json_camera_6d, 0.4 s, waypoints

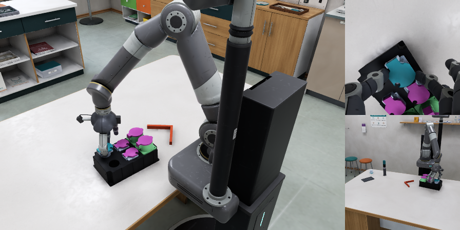R -276 127 1217, -7 81 58, -5 -58 81, 50, tips 0 -38 175, 30 94 176, 0 34 178, -30 94 176. Base. Camera 915, 1 -82 -57
{"arm": {"position": [-0.276, 0.127, 1.217], "rotation": [-0.997, -0.026, -0.078, -0.049, -0.584, 0.810], "gripper": 0.050, "thumb": [0.000, -0.038, 0.175], "index": [0.030, 0.094, 0.176], "middle": [0.000, 0.034, 0.178], "ring": [-0.030, 0.094, 0.176]}, "base": [0.000, 0.000, 0.000]}

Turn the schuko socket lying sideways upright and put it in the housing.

{"arm": {"position": [-0.277, 0.131, 1.219], "rotation": [-0.997, -0.012, -0.070, -0.049, -0.602, 0.797], "gripper": 0.035, "thumb": [0.000, -0.024, 0.172], "index": [0.030, 0.094, 0.176], "middle": [0.000, 0.015, 0.172], "ring": [-0.030, 0.094, 0.177]}, "base": [0.000, 0.000, 0.000]}
